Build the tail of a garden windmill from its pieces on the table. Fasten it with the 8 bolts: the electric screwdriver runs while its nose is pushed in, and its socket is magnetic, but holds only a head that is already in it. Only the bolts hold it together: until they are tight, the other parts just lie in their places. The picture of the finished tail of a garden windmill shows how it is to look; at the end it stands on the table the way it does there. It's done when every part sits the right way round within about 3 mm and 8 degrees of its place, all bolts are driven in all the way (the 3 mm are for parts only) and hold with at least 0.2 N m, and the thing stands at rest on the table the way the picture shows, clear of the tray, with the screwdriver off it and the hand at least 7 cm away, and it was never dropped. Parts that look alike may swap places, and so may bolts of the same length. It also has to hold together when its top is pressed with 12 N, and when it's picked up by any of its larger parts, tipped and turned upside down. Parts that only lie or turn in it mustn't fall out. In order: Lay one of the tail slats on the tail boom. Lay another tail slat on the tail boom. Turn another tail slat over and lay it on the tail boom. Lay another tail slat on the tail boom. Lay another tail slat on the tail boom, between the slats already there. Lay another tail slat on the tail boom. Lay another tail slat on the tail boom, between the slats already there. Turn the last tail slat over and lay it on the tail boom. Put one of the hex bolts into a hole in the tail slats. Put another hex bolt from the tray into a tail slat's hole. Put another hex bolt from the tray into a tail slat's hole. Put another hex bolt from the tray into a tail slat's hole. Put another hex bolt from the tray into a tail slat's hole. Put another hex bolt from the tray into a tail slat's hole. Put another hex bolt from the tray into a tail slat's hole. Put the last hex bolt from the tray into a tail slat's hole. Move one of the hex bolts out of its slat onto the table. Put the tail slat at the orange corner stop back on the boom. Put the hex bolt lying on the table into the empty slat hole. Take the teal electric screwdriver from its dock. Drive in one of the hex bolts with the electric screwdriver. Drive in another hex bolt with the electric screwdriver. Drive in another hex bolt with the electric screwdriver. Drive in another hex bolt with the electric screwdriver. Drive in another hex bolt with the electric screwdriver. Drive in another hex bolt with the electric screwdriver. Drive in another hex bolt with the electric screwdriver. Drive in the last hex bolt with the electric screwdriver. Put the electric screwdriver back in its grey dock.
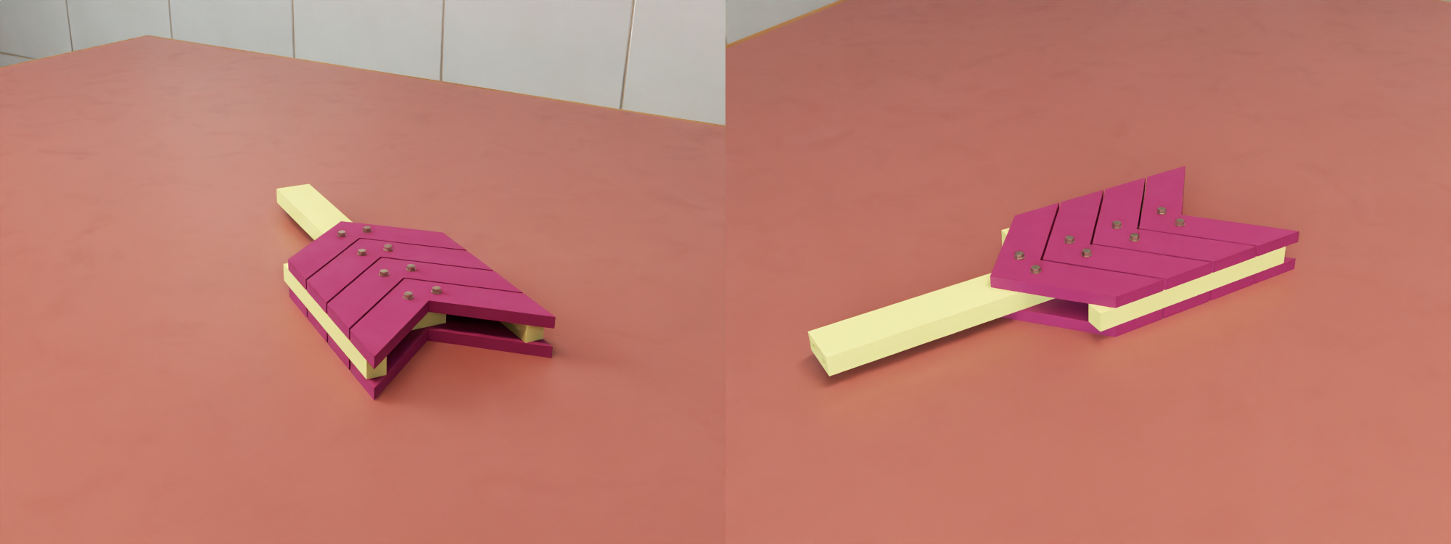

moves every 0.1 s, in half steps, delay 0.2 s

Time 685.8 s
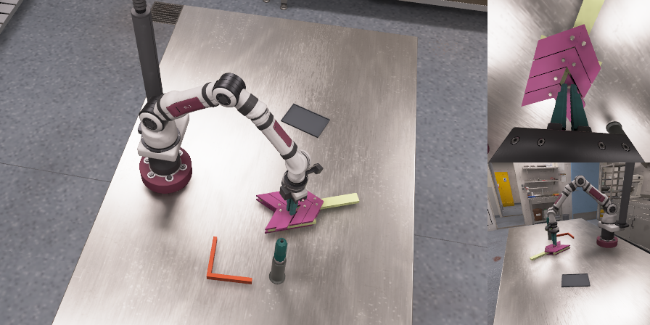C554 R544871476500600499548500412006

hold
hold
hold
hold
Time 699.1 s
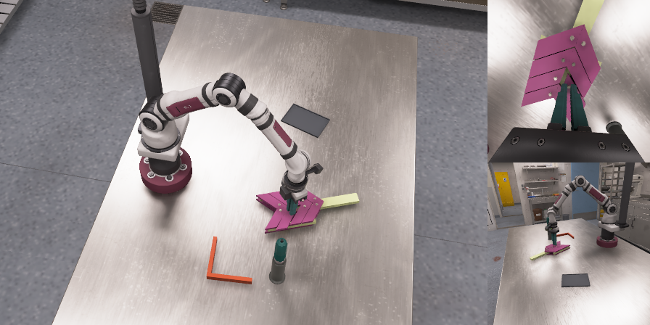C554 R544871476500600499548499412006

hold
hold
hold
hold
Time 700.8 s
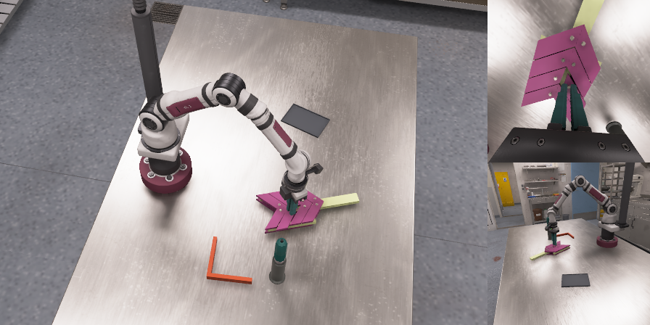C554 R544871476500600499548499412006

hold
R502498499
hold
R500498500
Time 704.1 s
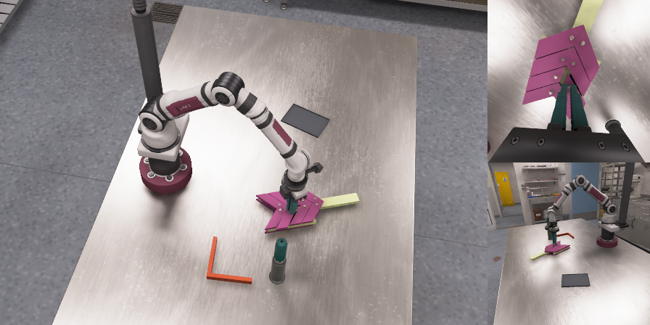C554 R544870476500600499548499412006

hold
hold
hold
hold
hold
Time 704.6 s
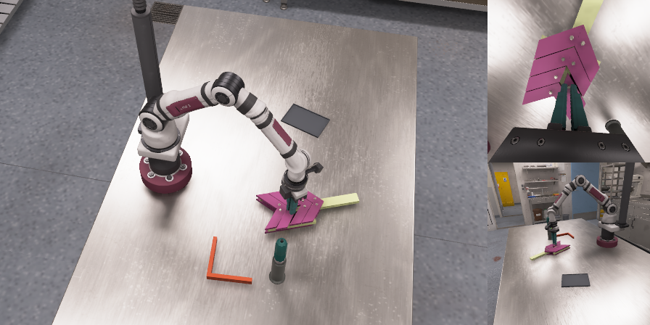C554 R544870476500600499548499412006

hold
hold
hold
hold
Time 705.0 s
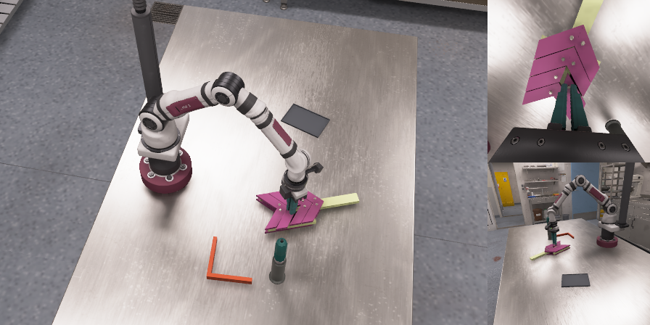C554 R544870476500600499548499412006

hold
hold
hold
hold
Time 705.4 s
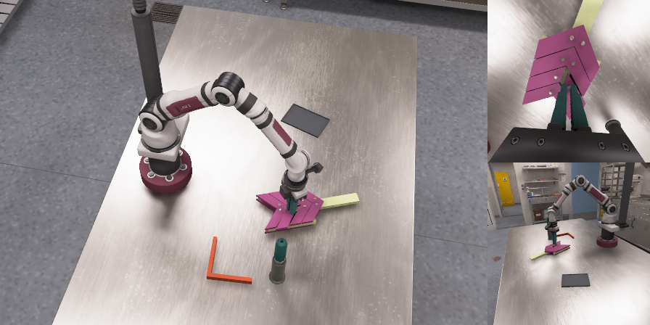C554 R544870476500600499548499412006

hold
hold
hold
hold
hold
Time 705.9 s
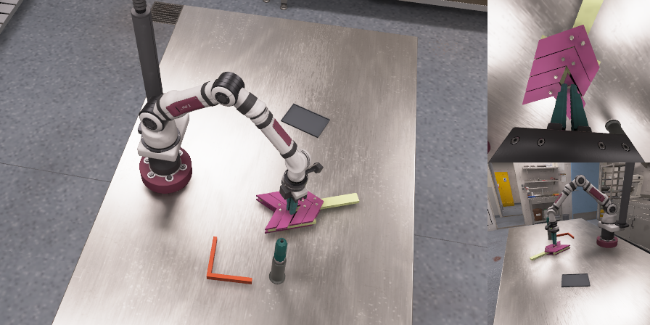C554 R544870476500600499548499412006

hold
hold
hold
hold
hold
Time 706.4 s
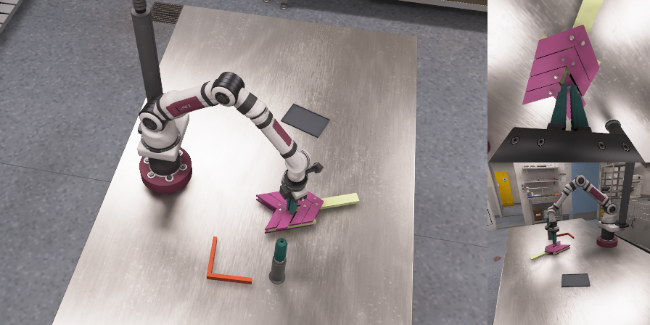C554 R544870476500600499548499412006

hold
hold
hold
hold
hold
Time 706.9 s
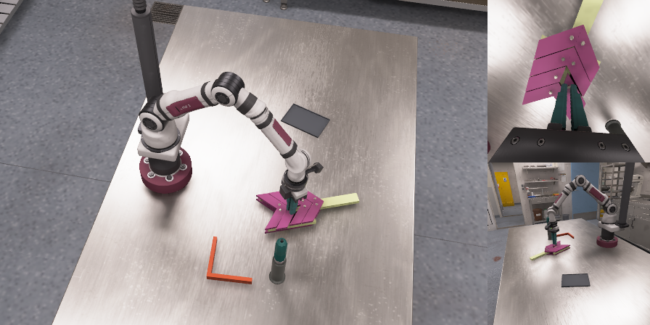C554 R544870476500600499548499412006

hold
hold
hold
hold
hold
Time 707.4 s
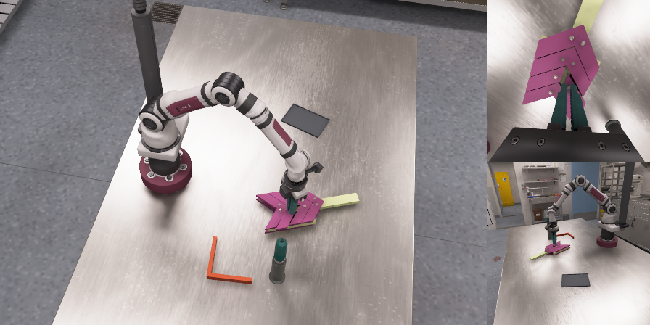C554 R544870476500600499548499412006

hold
hold
hold
hold
hold
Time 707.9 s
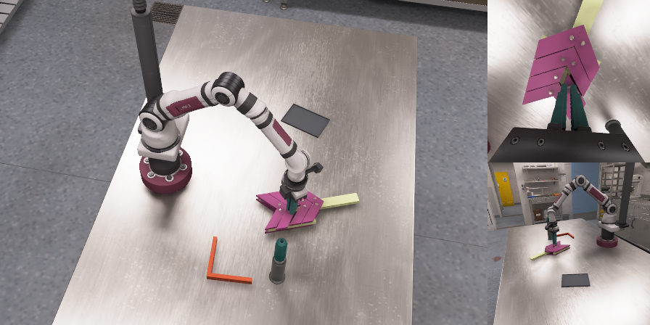C554 R544870476500600499548499412006

hold
hold
hold
hold
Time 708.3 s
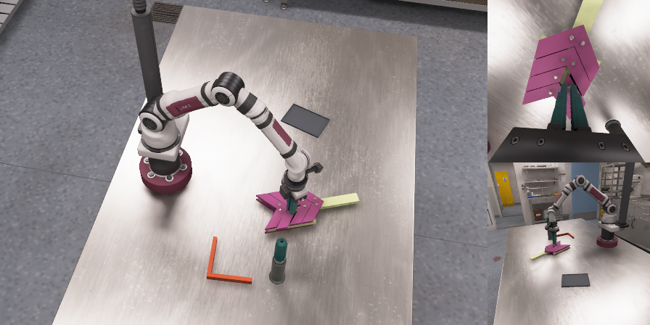C554 R544870476500600499548499412006

hold
hold
hold
hold
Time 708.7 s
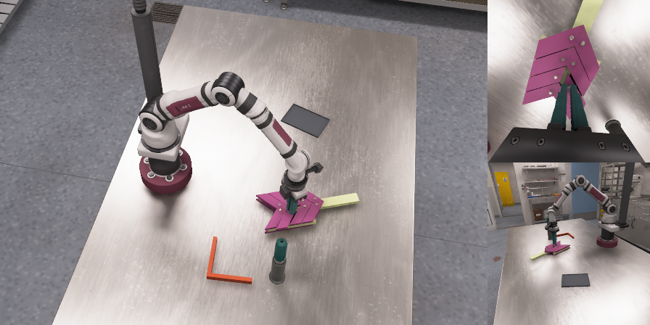C554 R544870476500600499548499412006

hold
hold
hold
hold
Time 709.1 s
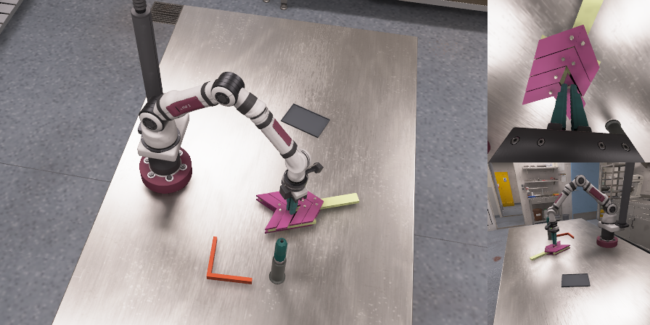C554 R544870476500600499548499412006

hold
hold
hold
hold
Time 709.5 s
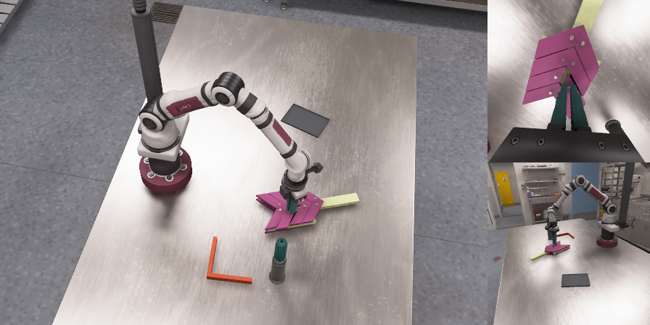C554 R544870476500600499548499412006

hold
hold
hold
hold
hold
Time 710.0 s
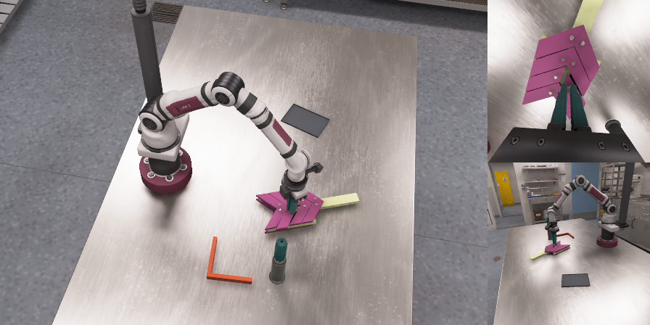C554 R544870476500600499548499412006

hold
hold
hold
hold
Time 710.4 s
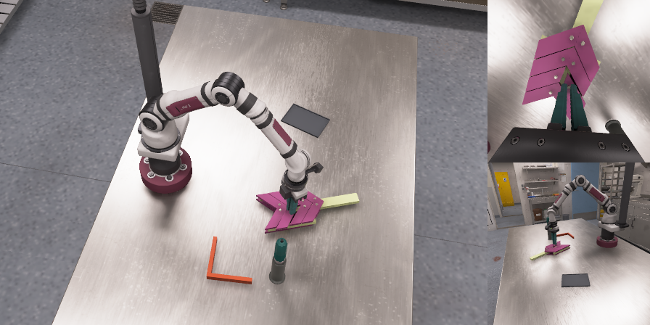C554 R544870476500600499548499412006

hold
hold
hold
hold
hold
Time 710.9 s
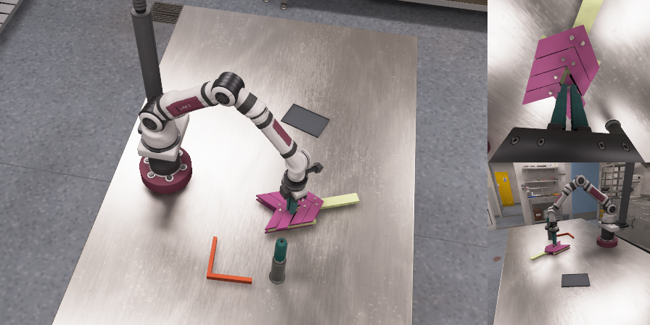C554 R544870476500600499548499412006

hold
hold
hold
hold
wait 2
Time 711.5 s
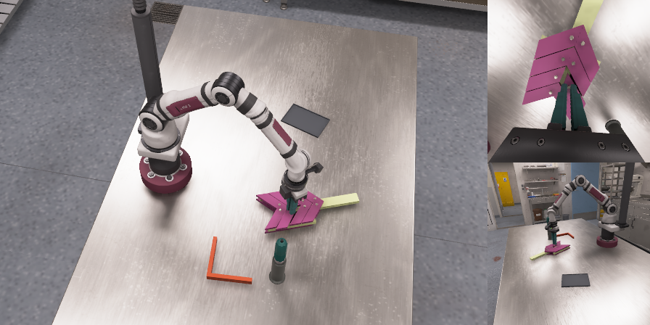C554 R544870476500600499548499412006

hold
hold
hold
hold
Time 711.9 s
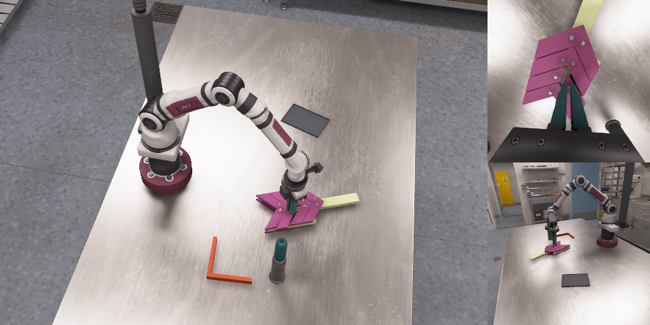C554 R544870476500600499548499412006

hold
hold
hold
hold
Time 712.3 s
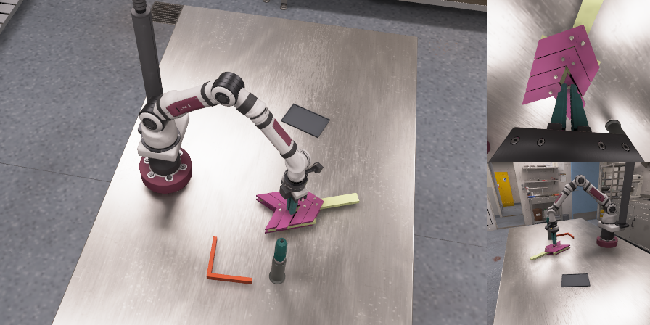C554 R544870476500600499548499412006

hold
hold
hold
hold
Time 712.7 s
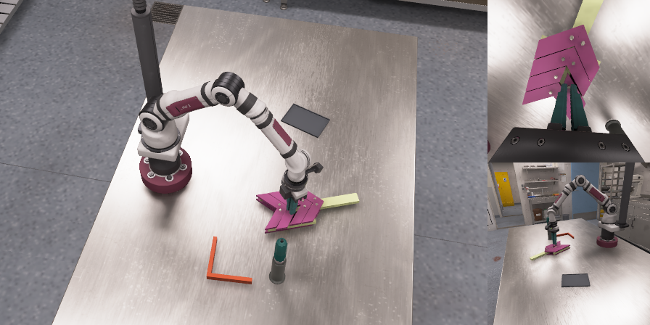C554 R544870476500600499548499412006

hold
hold
hold
hold
